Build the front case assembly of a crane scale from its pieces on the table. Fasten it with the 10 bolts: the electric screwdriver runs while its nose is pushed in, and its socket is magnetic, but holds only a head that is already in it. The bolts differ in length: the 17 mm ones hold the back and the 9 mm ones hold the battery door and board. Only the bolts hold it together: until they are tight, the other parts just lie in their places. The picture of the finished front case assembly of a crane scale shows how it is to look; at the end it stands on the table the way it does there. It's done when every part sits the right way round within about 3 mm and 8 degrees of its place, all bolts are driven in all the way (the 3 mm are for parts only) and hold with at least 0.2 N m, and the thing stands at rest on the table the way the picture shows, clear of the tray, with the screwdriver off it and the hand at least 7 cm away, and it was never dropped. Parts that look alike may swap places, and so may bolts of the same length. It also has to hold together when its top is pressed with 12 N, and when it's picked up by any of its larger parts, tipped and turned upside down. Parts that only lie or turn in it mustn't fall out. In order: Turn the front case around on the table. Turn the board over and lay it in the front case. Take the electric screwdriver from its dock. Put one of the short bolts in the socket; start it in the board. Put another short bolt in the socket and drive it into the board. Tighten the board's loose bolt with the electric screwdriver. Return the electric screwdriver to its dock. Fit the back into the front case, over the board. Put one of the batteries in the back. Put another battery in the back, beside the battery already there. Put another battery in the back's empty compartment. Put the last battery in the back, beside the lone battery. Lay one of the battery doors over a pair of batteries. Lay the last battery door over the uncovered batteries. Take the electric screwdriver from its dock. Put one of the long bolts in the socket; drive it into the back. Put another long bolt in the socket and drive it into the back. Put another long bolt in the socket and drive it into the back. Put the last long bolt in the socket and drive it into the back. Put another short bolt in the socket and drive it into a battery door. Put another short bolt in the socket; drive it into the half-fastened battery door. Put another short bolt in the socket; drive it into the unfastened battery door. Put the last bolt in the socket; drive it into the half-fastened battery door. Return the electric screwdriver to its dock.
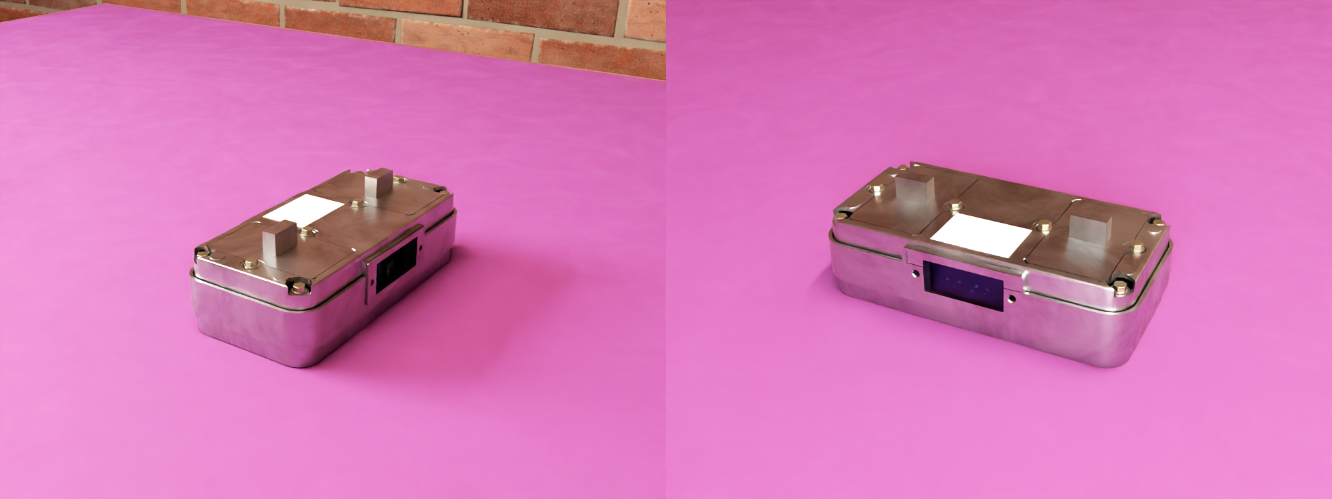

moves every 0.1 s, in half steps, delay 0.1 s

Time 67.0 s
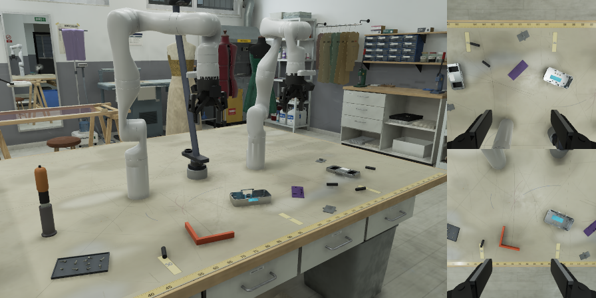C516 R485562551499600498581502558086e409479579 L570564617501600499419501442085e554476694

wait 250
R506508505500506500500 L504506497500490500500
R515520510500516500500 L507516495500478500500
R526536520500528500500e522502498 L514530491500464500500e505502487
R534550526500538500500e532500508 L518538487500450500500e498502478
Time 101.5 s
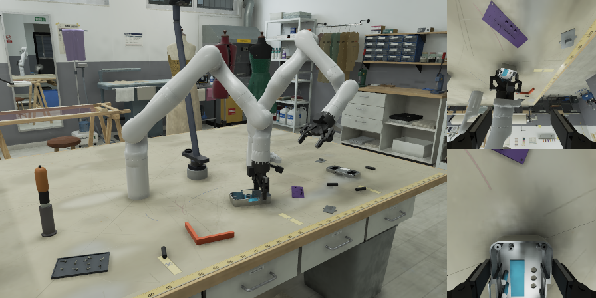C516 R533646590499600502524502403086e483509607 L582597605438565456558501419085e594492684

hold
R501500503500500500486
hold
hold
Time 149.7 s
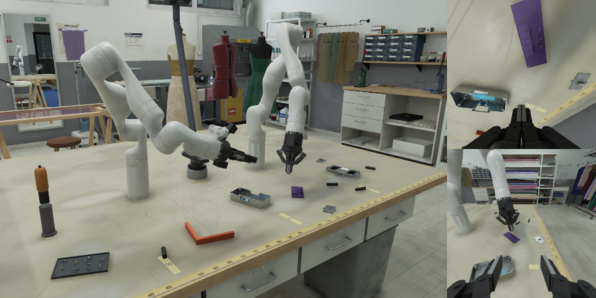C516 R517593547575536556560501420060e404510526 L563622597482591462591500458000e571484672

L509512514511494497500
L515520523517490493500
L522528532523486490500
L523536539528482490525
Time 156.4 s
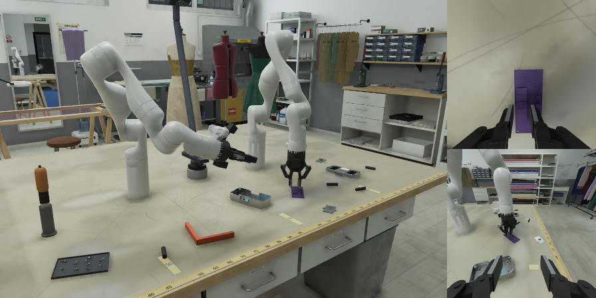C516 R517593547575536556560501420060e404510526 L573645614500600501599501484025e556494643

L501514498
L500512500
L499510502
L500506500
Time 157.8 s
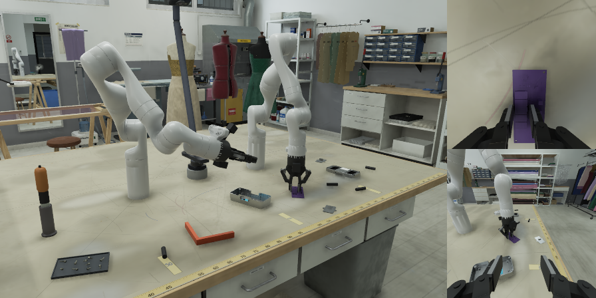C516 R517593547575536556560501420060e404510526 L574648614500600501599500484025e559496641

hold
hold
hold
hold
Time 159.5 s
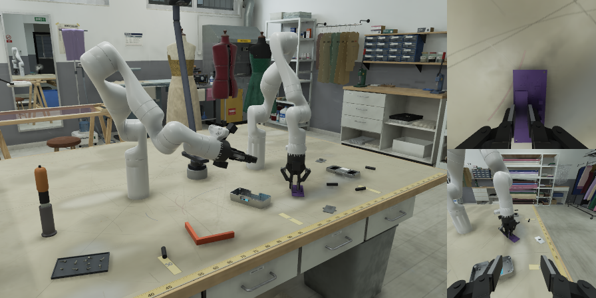C516 R517593547575536556560501420060e404510526 L573646614500600501599500484018e560494644

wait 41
R502500501 L500498500
R513498505502500496500 L500486500
R527496509505500494500 L499468497
R542496515508500488500 L495448488493504501500
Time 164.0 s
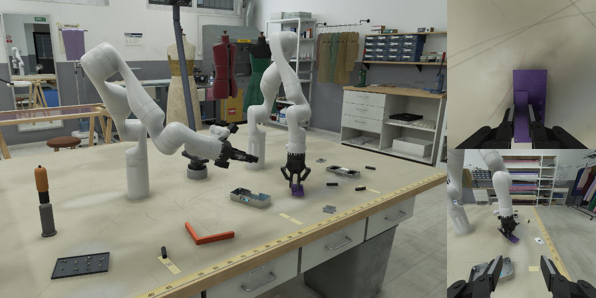C516 R520593548575534556560501420060e405512524 L573643614500600501599500484018e559492646

R550494517510502485500 L488436476485510503500
R540496514508502488500 L478440464474516507500
R525496508506500492500 L473452457468520510500
R517498506503500495500 L469460455467520512500
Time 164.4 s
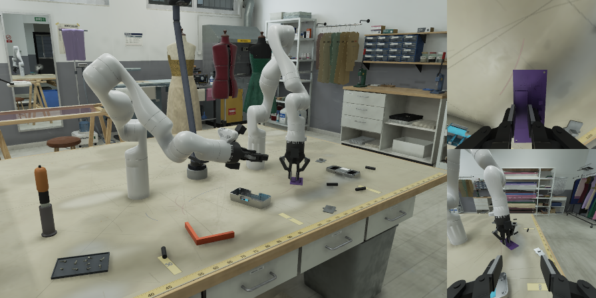C516 R529592550578524558560501420060e408521518 L569631607495599484596500473018e561486661

R511498506502500496500 L472460454467520512500
L473462457469520513500
L472464458469518516500
L472464458469518516500
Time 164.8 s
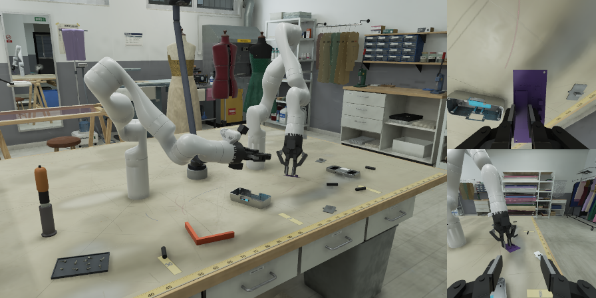C516 R530592551578522558560500420060e409522517 L564624598486593467592500461018e569484669

L473462457468518517500
L471462456470520518500
L469460455469520520500
L465452446464524526500
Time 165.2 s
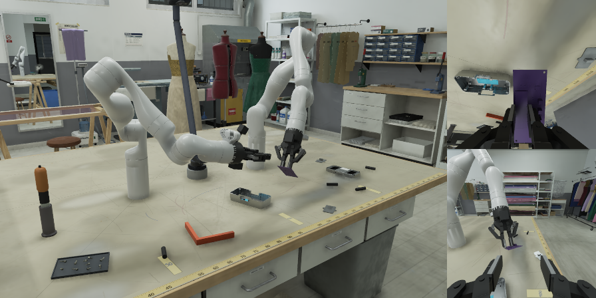C516 R530592551578522558559500420060e408522517 L557614588468580450585501447018e593492681

L461440437458528533500
L455432430457532536500
L451432430457532541500
L457438435461530541500e616674477
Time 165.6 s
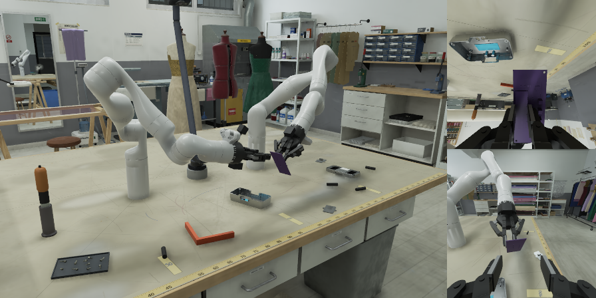C516 R530592551578522558559500420060e408522517 L547601574439552440570501429018e625520684

L462444442467526537500
L471458456475520530500
L479472471484514521500
L490486484492506512500
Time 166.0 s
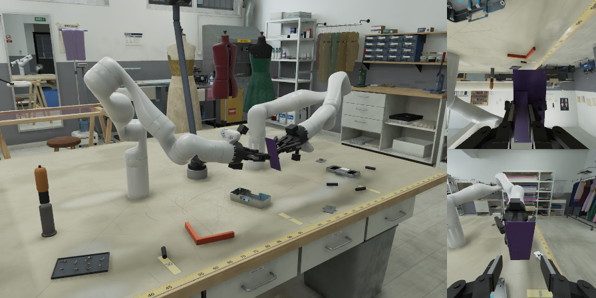C516 R530592551578522558560500420060e408522517 L541591565422527444559501419018e636545677

hold
L501500498499500502500
hold
hold
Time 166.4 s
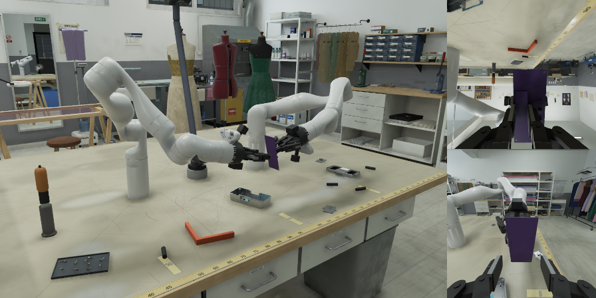C516 R530592551578522558559500420060e408522517 L540591564421524444558501418018e637548676

hold
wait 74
R509502505
R517504511503500499500
R520504517504500497500
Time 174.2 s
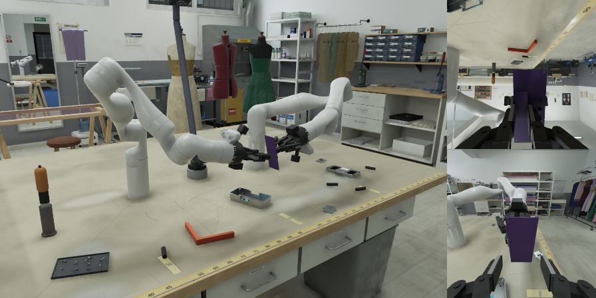C516 R531592552578522558560501420060e410523517 L540591564421524444558501418018e637548676

R519504512
R518504514501500498500
R516504513
R513504509
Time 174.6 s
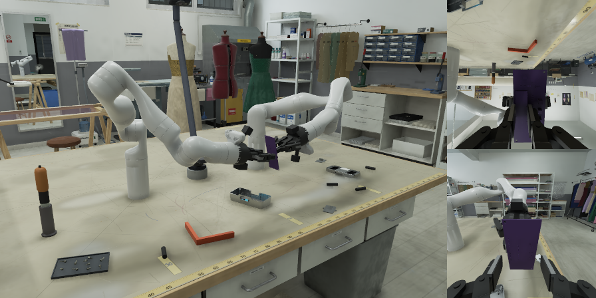C516 R535593555579520559560501420060e412526515 L540591564421524444558501418018e637548676

R510502507
R507502504
R504500505
hold
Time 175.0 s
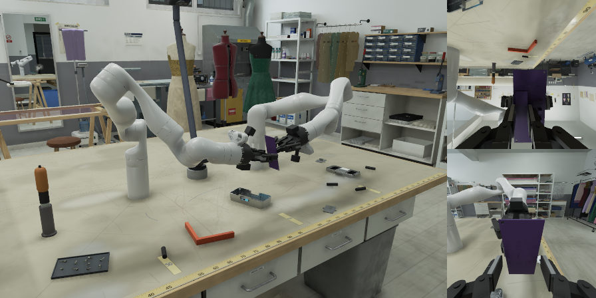C516 R537594556579520558560501420060e414527515 L540591564421524444558501418018e637548676

hold
hold
hold
Re482520486
R500500500500500500486
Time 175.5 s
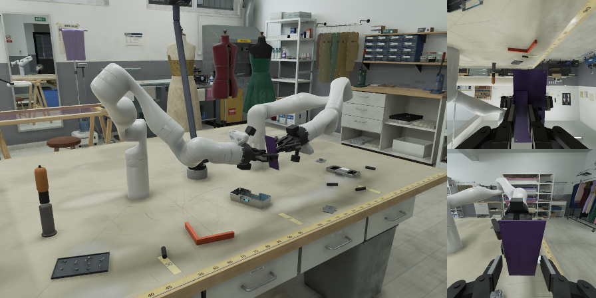C516 R537594557579520558560501420060e412528514 L540591564421524444558501418018e637548676

hold
hold
hold
hold
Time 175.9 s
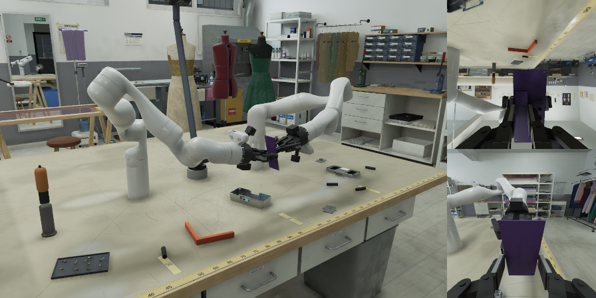C516 R537594556579520558559501420051e412529513 L540591564420524444557501418018e637548676

hold
hold
R500500500500500500490
hold
hold
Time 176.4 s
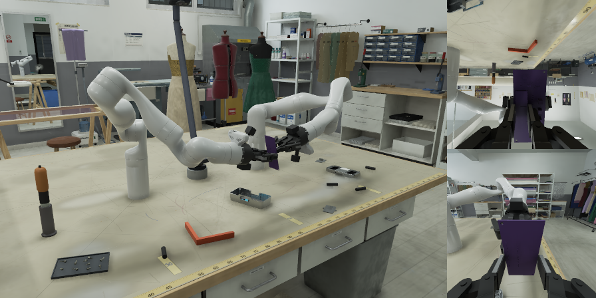C516 R537594556579520558559501420050e412529513 L540591564421524444558501418018e637548676

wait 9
L500500500500500500514
L500500500500500500507
hold
hold
hold
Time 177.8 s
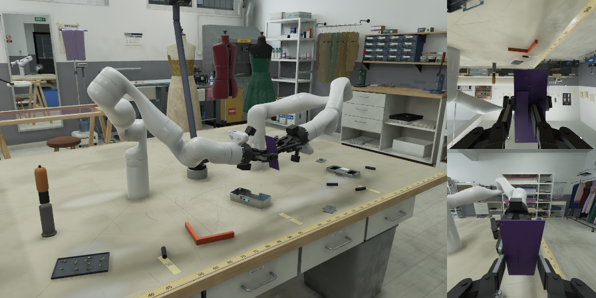C516 R537594556579520558559501420050e412529513 L540591564420524444558501418024e637548676

hold
hold
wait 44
L502498501
L513496509
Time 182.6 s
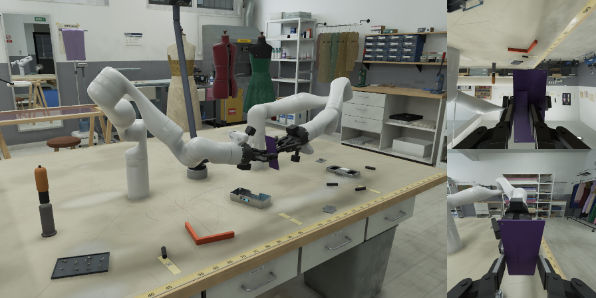C516 R537594556579520558559501420050e412529513 L540591564420524444557501418025e637547676

L527492521501498498500
L544490532507490490500
L547488536515484481500
L540490527523478473500
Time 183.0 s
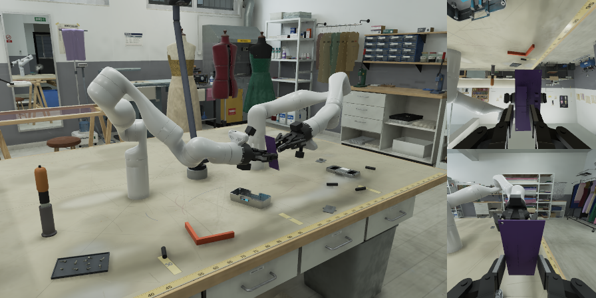C516 R537594556579520558559501420050e411529513 L549589570426533441563501422025e634535687

L524494519527474469500
L516496513530472468500
L516498513533472472500
L513498514533472475500
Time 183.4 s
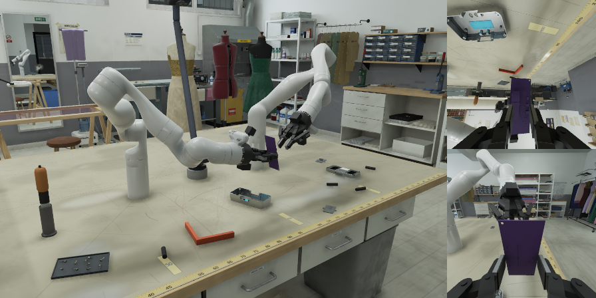C516 R537594556579520559560501420050e412529513 L553588574448560439577502437025e608501690

R499502502498500504500 L513496514531474475500e327388482
R499504502496498507500 L511494510526480480500
R500504504494494508500 L512494508523482485500
R498506504494494508500 L511496510523482485500
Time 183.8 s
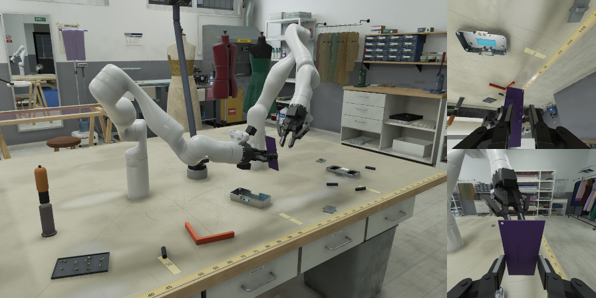C516 R537594557577524559561501421050e414526515 L556587576468577445587502451025e578483686

R499506506492492512500 L508496511523480487500e404472482
R496508507488490514500e539448543 L511494510523480490500
R498508508485488517500 L512494511523478490500e435488482
R498510508484488519500 L511496510522478489500
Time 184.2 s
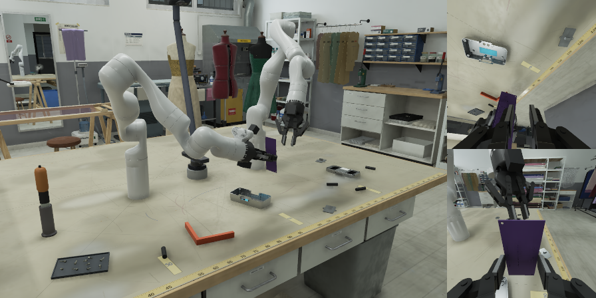C516 R537596558570536562566501425050e421516522 L558586578481588456594502465025e562479683

R497512510481486519500 L508496511521478490500e456496480
R494512511480486521500 L513496514523474494500
R494512511477484522500 L513494514522470496500e467500476
R494514511475482523500 L515496515522468496500
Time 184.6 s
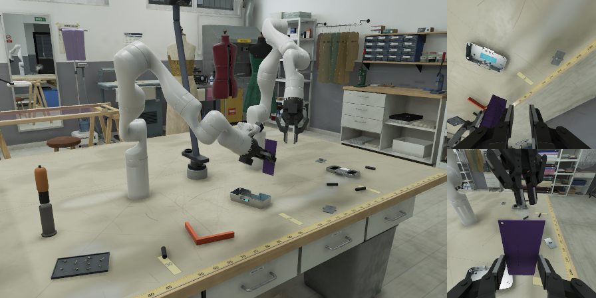C516 R536598560558552562572501431050e427510530 L560585580491594466598502481025e556478680

R494516511472480524500 L516494517522466496500e471504469
R494518512466478527500 L521494520524458497500e468506466
R493520514460476529500 L522492523525452499533e470508462
R492522516457474527500 L521492524523446503500e471508460
